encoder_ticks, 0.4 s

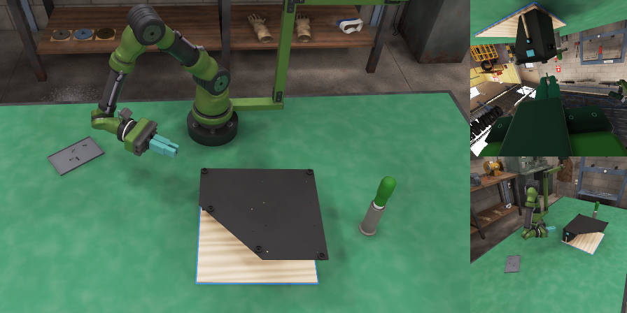R joints 52 33 -15 124 9 128 -31, 243 -116 158, 45 88 -14, -89 46 1, 6. Camera 1041 -29 1005, -67 7 -74, 8 100 3
2640,2429,1881,3458,2155,3502,1697,6

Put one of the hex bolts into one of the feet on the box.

2603,2508,2058,3415,2065,3594,1646,0
